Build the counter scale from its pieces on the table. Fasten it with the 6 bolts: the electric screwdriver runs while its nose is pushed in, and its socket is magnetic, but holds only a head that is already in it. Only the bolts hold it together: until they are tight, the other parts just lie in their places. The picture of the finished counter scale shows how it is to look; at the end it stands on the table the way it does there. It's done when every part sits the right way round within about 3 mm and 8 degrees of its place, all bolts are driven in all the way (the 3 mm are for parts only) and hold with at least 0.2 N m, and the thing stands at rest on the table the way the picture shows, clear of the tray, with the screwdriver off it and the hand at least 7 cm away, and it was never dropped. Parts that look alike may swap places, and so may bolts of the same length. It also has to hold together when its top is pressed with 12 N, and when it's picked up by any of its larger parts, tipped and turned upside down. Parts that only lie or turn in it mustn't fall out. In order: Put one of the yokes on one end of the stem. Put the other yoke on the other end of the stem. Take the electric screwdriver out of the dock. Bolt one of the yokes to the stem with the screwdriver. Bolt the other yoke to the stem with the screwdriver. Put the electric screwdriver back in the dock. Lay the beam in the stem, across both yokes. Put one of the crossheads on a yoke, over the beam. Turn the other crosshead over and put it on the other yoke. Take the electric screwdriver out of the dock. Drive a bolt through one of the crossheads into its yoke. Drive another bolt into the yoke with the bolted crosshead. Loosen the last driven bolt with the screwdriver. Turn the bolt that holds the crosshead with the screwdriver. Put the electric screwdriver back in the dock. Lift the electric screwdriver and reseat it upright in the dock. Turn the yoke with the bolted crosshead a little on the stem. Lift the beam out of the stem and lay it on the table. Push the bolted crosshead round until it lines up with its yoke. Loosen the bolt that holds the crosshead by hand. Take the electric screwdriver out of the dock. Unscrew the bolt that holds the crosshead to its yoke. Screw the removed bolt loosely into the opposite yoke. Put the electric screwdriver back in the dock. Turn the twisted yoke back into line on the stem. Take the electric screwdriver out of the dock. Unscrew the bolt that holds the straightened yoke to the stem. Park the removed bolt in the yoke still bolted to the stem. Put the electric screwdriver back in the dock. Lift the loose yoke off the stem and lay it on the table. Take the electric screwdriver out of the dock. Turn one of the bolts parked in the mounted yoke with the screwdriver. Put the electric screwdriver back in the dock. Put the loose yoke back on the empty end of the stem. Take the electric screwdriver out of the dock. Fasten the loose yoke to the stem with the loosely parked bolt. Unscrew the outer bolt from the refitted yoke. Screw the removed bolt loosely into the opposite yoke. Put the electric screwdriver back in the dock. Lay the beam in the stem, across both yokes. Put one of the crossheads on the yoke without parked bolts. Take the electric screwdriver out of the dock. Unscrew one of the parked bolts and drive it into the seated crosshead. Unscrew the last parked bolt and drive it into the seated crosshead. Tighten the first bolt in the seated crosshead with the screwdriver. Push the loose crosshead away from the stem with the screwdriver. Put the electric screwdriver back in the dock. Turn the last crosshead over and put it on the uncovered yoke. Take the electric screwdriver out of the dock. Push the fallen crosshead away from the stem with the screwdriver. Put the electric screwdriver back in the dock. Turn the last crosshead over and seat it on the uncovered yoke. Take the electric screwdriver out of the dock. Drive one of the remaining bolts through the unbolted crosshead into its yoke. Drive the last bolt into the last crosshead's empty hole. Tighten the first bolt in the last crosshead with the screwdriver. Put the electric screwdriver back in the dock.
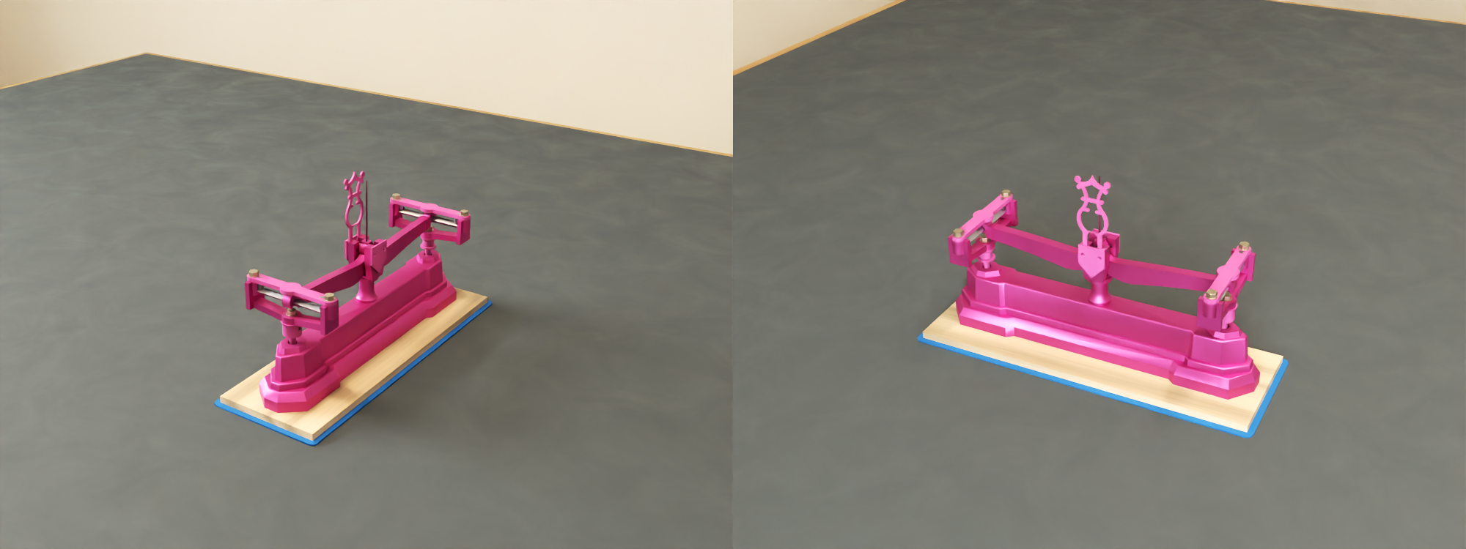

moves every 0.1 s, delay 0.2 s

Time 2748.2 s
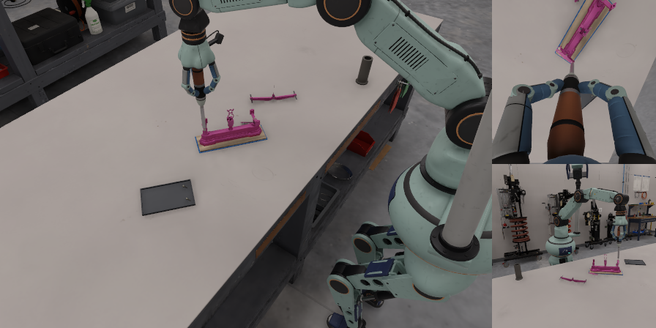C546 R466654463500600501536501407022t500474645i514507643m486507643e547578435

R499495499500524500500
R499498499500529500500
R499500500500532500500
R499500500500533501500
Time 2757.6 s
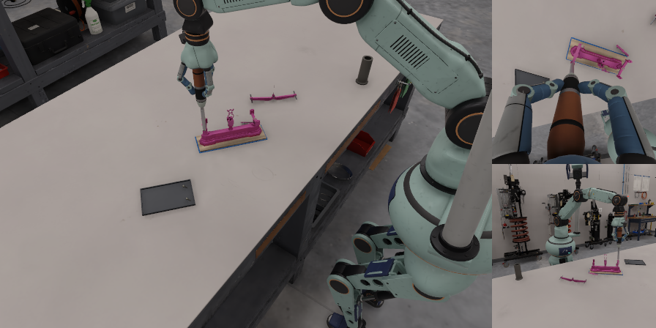C546 R467657465499600500600501506022t500474645i514507643m486507644e548577436

R500499500
hold
Rt500530483
hold
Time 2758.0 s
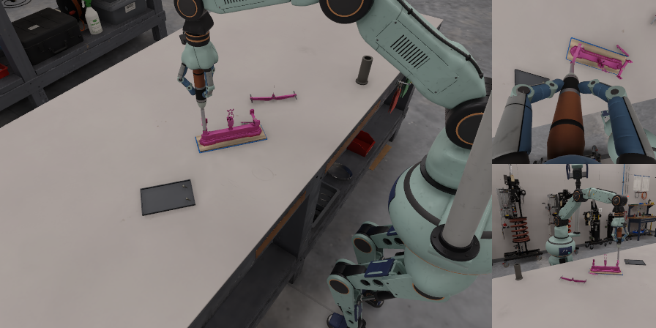C546 R467657465499600500600501506022t500474645i514507643m486507643e548577436

hold
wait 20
R500499499
R500497499
hold
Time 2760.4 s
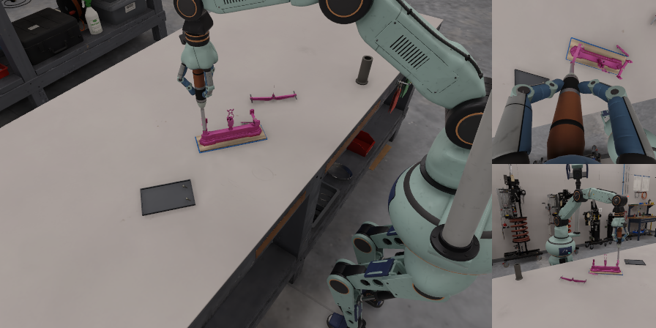C546 R467657465499600500600501506022t500474645i514507643m486507643e548577436

hold
hold
R501501500
R501502499
R500502499
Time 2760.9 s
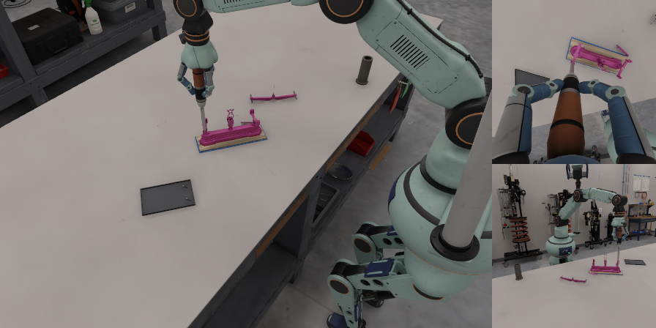C546 R467656465499600500600501506022t500474645i514507643m486507643e548577436

R500502500
R500499500
hold
hold
